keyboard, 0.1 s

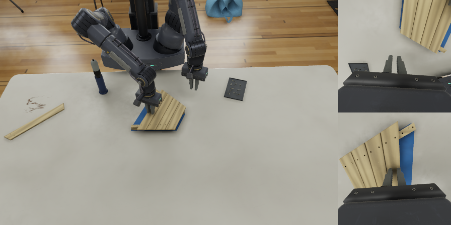R -123 966 803, 0 100 0, -92 0 40, 12. L 86 898 889, 0 100 0, -92 1 40, 12. Base. Camera 1011, -3 77 63, 100 4 0

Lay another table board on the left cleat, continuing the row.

R> r6 s1
